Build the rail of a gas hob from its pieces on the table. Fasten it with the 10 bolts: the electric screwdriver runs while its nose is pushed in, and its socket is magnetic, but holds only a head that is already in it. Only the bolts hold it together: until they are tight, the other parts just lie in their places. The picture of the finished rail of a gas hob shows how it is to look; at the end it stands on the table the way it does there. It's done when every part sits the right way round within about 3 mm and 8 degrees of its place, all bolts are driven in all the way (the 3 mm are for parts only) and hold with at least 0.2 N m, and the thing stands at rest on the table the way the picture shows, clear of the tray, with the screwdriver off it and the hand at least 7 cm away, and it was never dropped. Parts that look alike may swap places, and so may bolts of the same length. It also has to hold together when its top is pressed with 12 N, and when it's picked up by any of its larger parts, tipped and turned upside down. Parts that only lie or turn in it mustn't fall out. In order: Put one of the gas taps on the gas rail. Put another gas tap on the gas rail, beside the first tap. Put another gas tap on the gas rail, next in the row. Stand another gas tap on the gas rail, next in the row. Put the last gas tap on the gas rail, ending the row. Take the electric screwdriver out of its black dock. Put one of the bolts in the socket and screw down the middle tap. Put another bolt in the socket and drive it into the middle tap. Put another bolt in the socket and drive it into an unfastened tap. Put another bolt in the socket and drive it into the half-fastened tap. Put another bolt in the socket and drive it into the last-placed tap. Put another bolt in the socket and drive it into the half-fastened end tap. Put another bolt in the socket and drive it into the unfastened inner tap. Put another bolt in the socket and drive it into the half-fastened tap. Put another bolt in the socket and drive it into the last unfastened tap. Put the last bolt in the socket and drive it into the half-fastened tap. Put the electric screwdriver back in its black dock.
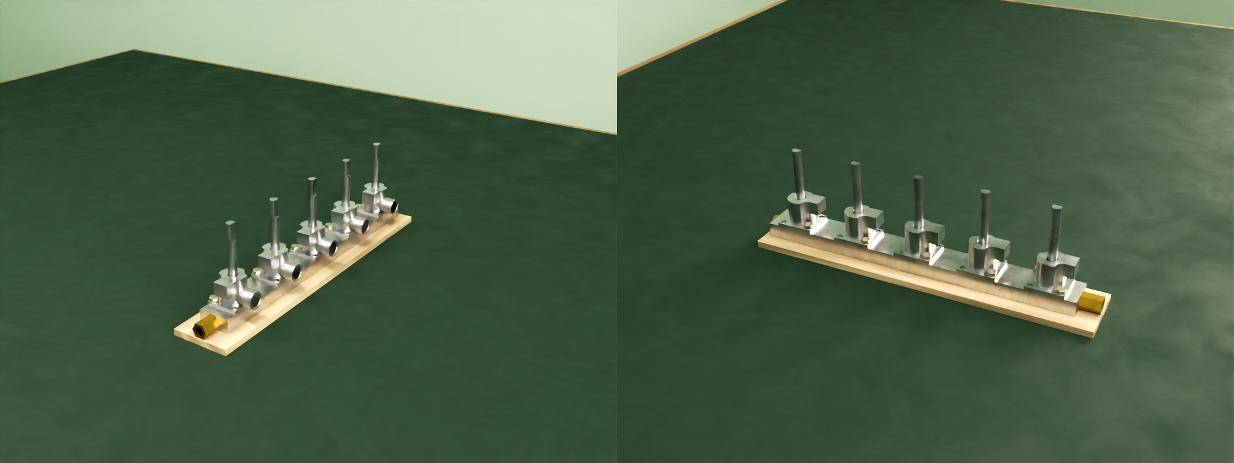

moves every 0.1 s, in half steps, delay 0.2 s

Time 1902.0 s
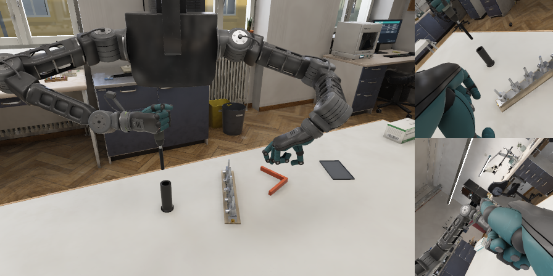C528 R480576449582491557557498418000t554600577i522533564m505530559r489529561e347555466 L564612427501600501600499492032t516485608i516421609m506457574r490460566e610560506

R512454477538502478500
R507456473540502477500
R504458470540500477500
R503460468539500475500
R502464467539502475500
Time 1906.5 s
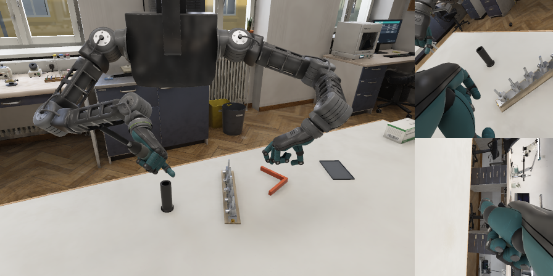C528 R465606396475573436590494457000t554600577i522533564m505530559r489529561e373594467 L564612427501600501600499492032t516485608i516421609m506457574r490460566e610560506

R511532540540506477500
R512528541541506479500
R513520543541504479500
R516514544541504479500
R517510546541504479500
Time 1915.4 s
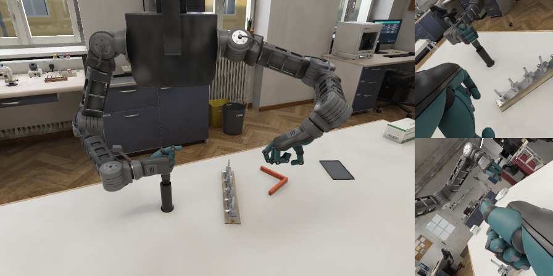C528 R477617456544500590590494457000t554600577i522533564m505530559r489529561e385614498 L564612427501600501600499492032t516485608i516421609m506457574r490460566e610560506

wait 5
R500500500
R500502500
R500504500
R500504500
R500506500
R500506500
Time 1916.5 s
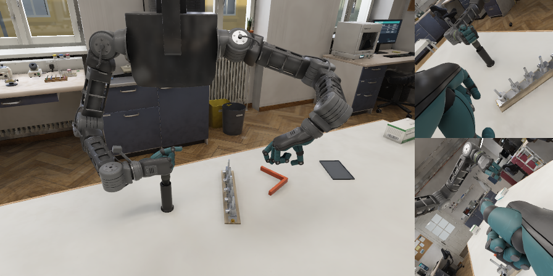C528 R477618456544501590590494457000t554600577i522533564m505530559r489529561e385614498 L564612427501600501600499492032t516485608i516421609m506457574r490460566e610560506

R501506502
R501506502
R501508502
R499508503
R501498502r500503494
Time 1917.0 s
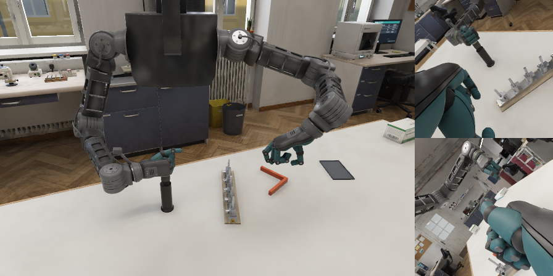C528 R476620456544501590590494457000t554600577i522533564m505530559r489529560e386614498 L564612427501600501600499492032t516485608i516421609m506457574r490460566e610560506

hold
hold
hold
hold
hold
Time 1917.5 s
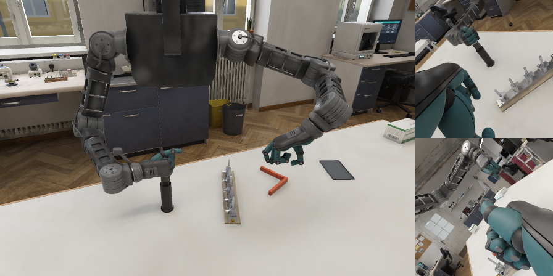C528 R477620456544501590590494457000t554600577i522533564m505530559r489529560e385614498 L564612427501600501600499492032t516485608i516421609m506457574r490460566e610560506

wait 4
R501500502i500501495m500503495r500502496
Rt502500501i500505508m500505511r500505510
Rt507498502i500520529m500519536r499520532
Ri501544539m500547550r498544542
Rt507497501i502545529m499554538r494542532
Rt505498501i501527512m500534516r498530514
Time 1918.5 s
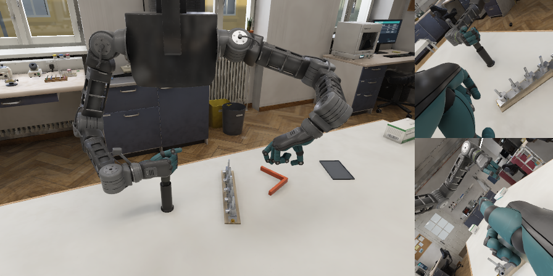C528 R477620456544501590590494457000t560598579i523561600m505558603r486557599e385614498 L564612427501600501600499492032t516485608i516421609m506457574r490460566e610560506

Ri500511502m500513503r501513503
Rt501499500i500502500m500503501
hold
R499502498
R500502493
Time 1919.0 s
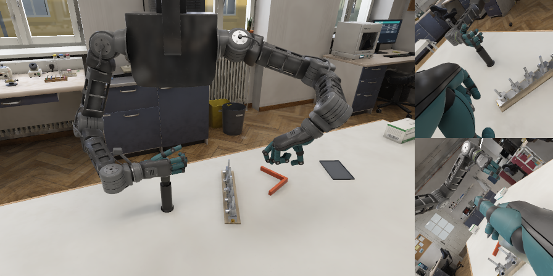C528 R477620456544501590590494457000t564596580i523580605m505583611r487578606e385614498 L564612427501600501600499492032t516485608i516421609m506457574r490460566e610560506

R501500486
R502498476
R503498466
R507494457
R509488448
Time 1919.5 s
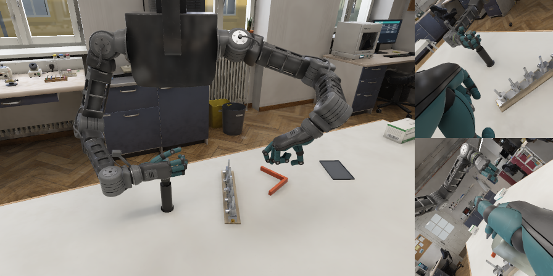C528 R477620450543501590590494457000t564596580i523580605m505584611r486578606e388614494 L564612427501600501600499492032t516485608i516421609m506457574r490460566e610560506

R511478443
R509462444
R507446448
R504440451
R504442454
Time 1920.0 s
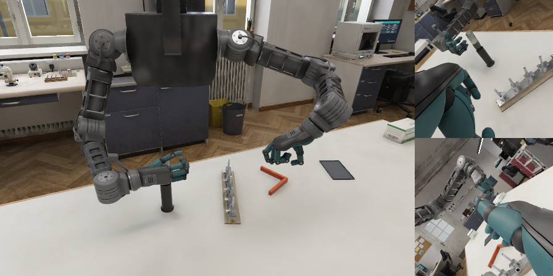C528 R479610436543501590590494457000t564596580i523580605m505584611r486578606e393611482 L564612427501600501600499492032t516485608i516421609m506457574r490460566e610560506

R505454465
R505470476
R503486489
hold
hold
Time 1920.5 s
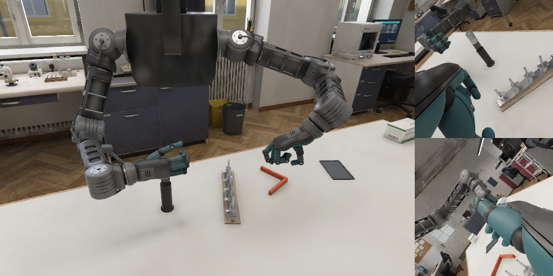C528 R480601429543501590590494457000t564596580i523580605m505584611r486578606e395608474 L564612427501600501600499492032t516485608i516421609m506457574r490460566e610560506

R500500500
hold
hold
hold
hold
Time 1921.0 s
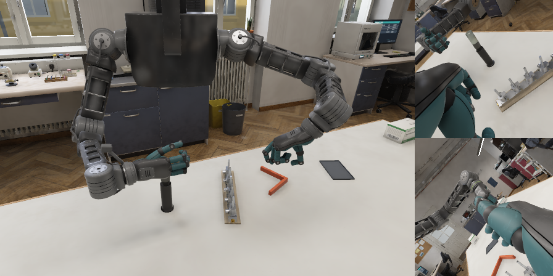C528 R480601429544501590590494457000t564596580i523580605m505584611r486578606e395608474 L564612427501600501600499492032t516485608i516421609m506457574r490460566e610560506

hold
hold
hold
hold
hold
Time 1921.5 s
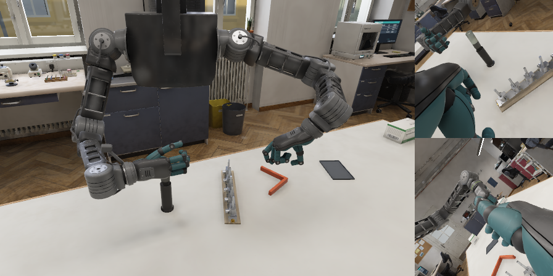C528 R480601429544501590590494457000t564596580i523580605m505584611r486578606e395608474 L564612427501600501600499492032t516485608i516421609m506457574r490460566e610560506

done
